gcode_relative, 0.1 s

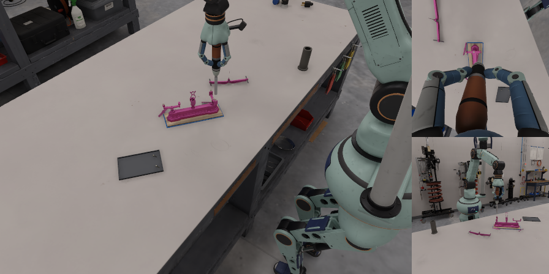R 504 50 254, 0 -5 -100, -39 92 -5, 22, tips 0 -25 144, 14 7 142, -14 7 142. Base. Camera -13 787 836, 42 -55 -73, -80 -60 -1

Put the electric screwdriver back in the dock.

G91 G1 X0.3 Y0.2 Z0.9 A0.2 B0.1 C0.0 S7.1
